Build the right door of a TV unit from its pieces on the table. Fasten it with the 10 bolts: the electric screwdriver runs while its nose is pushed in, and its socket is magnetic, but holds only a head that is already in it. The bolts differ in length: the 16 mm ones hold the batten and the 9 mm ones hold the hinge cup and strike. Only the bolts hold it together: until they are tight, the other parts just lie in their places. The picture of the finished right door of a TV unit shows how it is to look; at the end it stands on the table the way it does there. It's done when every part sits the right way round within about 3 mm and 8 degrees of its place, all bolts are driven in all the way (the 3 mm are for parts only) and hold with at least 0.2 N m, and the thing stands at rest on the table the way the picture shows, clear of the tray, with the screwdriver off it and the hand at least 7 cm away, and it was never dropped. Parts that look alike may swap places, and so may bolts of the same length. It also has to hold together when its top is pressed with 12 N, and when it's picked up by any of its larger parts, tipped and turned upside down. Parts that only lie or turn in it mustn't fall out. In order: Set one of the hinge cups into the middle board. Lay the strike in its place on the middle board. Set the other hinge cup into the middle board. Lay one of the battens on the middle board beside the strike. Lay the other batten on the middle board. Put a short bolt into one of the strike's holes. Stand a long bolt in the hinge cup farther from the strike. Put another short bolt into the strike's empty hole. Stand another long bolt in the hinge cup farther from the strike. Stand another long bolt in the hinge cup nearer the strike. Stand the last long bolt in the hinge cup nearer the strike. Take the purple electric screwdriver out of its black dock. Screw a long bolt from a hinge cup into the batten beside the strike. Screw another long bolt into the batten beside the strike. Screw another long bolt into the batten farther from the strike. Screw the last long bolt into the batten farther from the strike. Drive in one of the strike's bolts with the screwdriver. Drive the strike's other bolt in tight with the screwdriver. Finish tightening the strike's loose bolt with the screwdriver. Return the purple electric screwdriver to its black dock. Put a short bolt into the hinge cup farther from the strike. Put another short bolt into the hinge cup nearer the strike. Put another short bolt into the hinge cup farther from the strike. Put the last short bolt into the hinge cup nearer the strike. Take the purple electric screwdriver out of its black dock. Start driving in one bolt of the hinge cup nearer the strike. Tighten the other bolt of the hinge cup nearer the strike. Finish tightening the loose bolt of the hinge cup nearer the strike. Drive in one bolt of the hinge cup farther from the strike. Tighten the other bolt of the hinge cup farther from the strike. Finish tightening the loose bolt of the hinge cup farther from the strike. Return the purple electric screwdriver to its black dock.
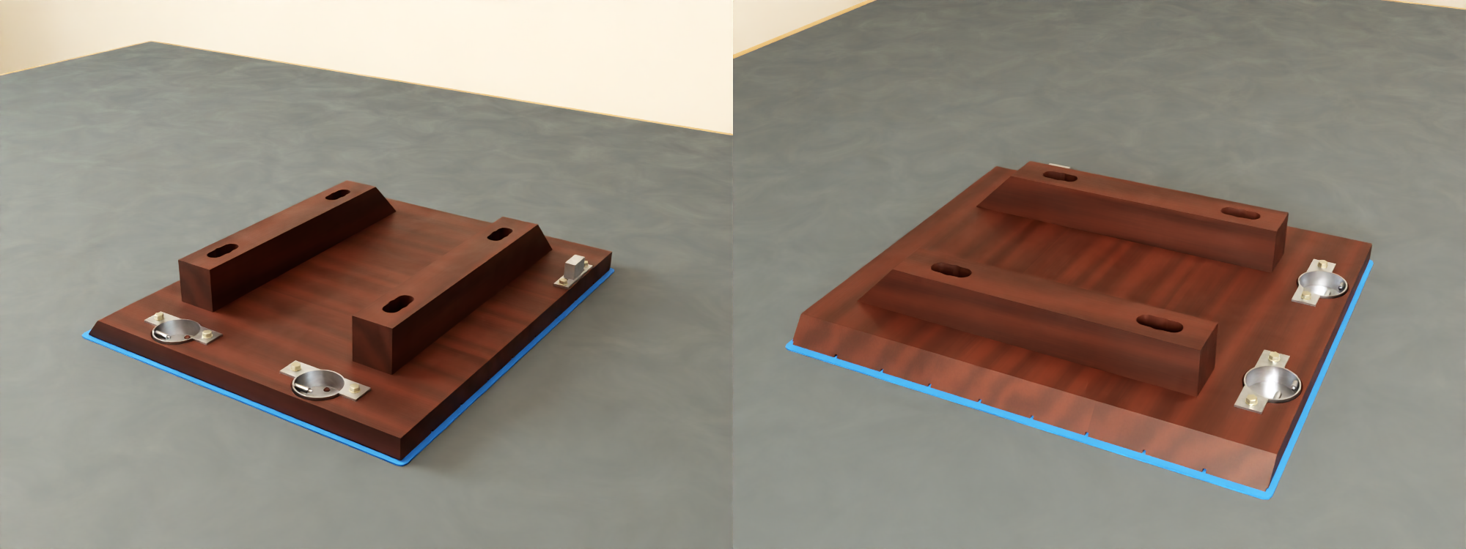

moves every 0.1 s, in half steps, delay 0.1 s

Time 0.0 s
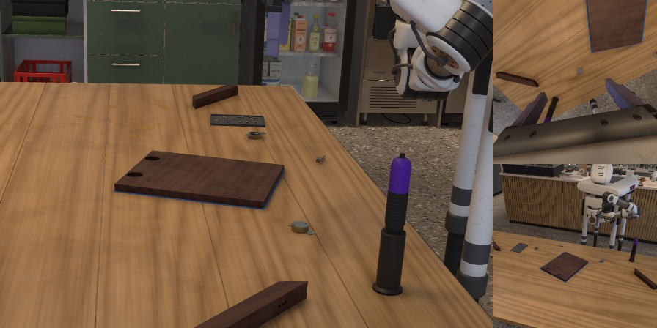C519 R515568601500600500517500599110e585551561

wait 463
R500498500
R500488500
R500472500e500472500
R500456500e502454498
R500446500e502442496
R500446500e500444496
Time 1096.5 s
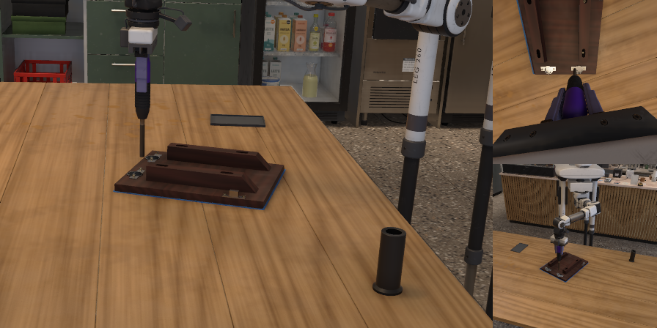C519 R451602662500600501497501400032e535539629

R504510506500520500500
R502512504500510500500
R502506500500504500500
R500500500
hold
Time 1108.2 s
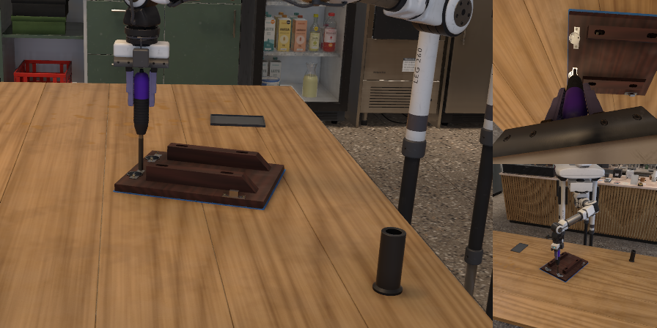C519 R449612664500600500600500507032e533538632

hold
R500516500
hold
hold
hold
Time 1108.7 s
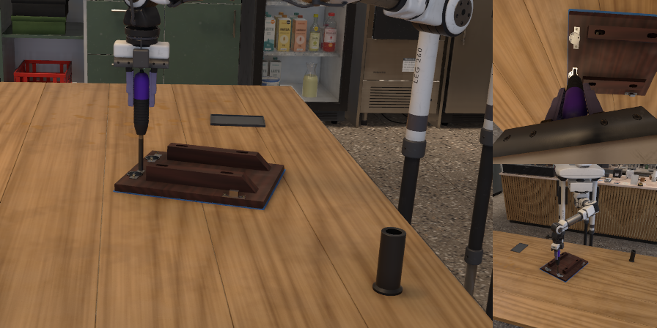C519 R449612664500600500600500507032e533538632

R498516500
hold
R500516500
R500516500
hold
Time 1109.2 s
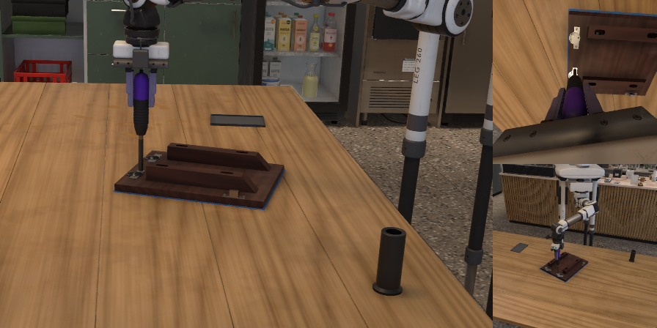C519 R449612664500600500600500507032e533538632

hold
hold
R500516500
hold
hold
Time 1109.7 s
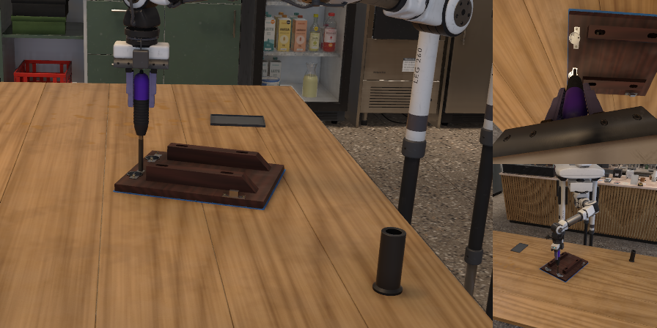C519 R449612664500600500600500508032e533538632

hold
hold
hold
hold
hold
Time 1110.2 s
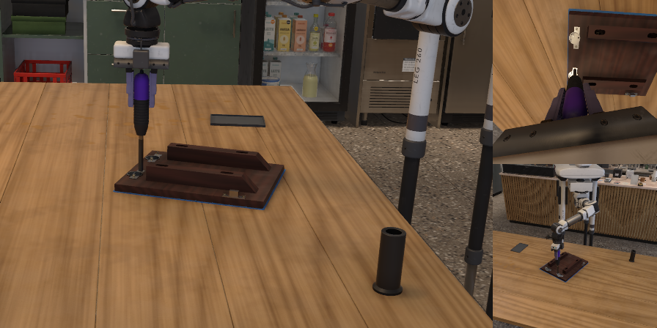C519 R449612664500600500600500507032e533538632

Re498500502
hold
hold
hold
hold
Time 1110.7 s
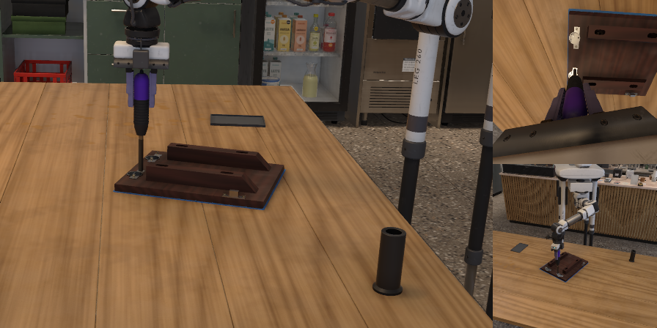C519 R449612664500600500600500507032e533538633

hold
hold
hold
hold
hold
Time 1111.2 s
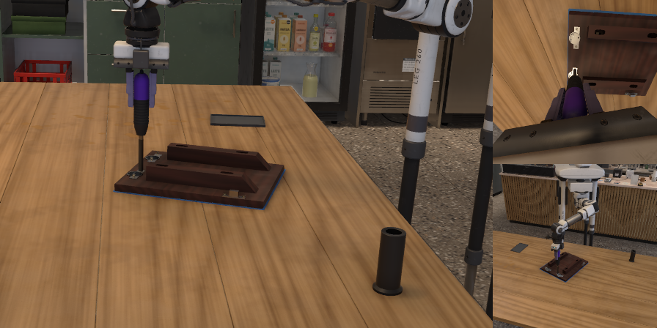C519 R449612664500600500600500507032e533538633

hold
hold
hold
hold
hold
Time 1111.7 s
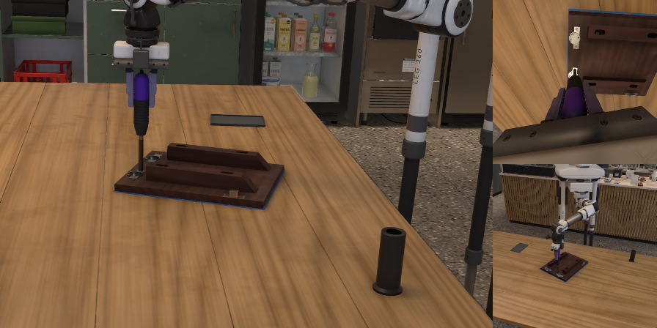C519 R449612664500600500600500507032e533538633

hold
hold
hold
hold
hold
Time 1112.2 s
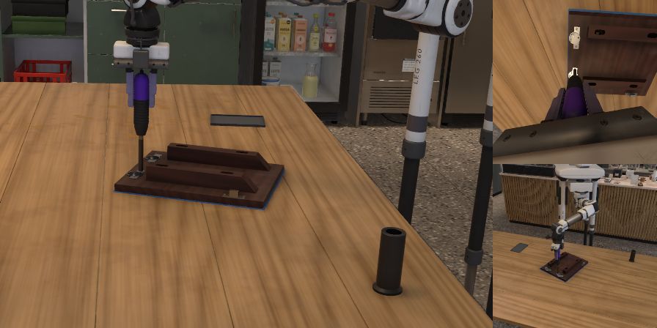C519 R449612664500600500600500507032e533538633

hold
hold
hold
hold
hold
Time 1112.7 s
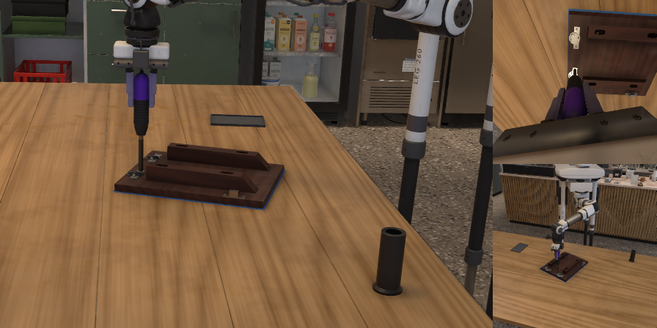C519 R449612664500600500600500507032e533538633

hold
hold
hold
hold
hold
hold
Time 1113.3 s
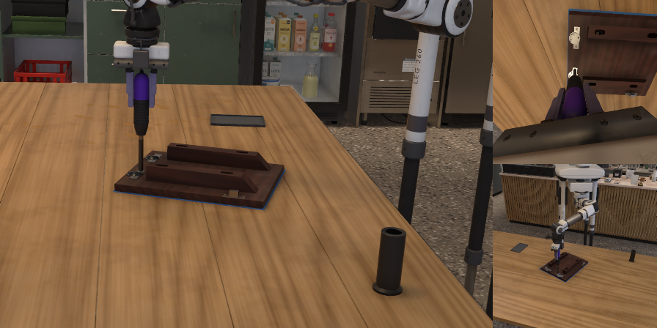C519 R449612664500600500600500507032e533538633

hold
hold
hold
hold
hold
hold
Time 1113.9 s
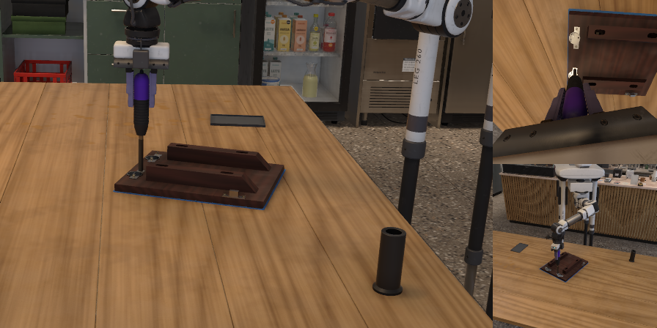C519 R449612664500600500600500507032e533538633

hold
hold
hold
hold
hold
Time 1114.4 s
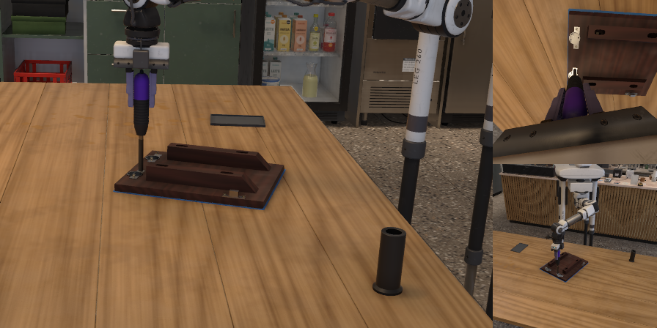C519 R449612664500600500600500507032e533538633

hold
hold
hold
hold
hold
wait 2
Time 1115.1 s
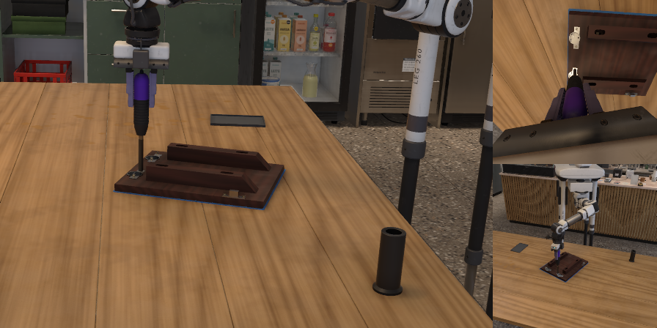C519 R449612664500600500600500507032e533538633

hold
R498512500
R498504498
R500496498
R500486498
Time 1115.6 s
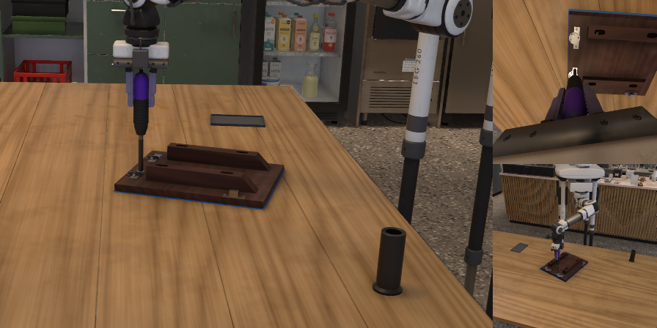C519 R449611664500600500600500507032e533538633

R498478492
R493460476
R491454462
R489464452
R489486458
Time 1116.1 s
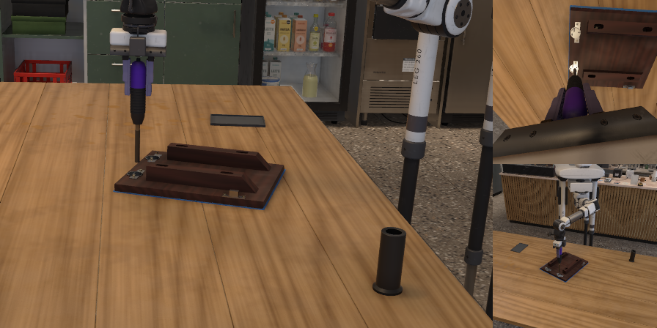C519 R448604659500600500600500507032e534535632

R493504476
R500514494
hold
hold
hold
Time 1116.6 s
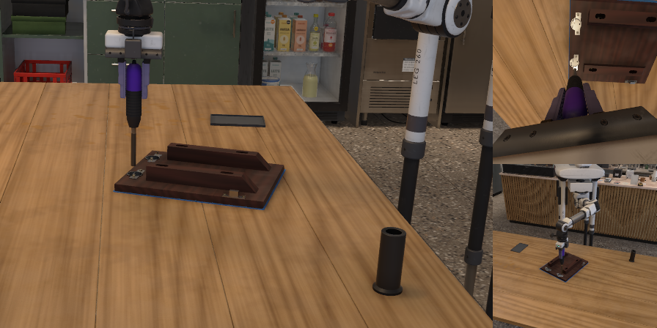C519 R447605654500600500600500507032e534536631

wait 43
R500500498
R502506496
R504514494
R502518494
R500516496
R500510500
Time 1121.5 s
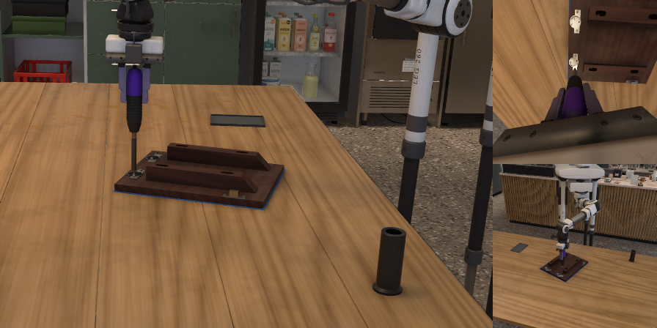C519 R447608653500600500600500507032e535537631

hold
hold
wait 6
R500504500
R500510500
R500512500
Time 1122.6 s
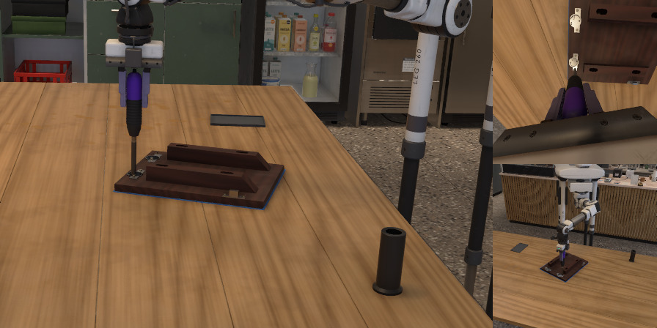C519 R447610653500600500600500507032e534538630

R500512500
R500512500
R500512500
R500514498
hold
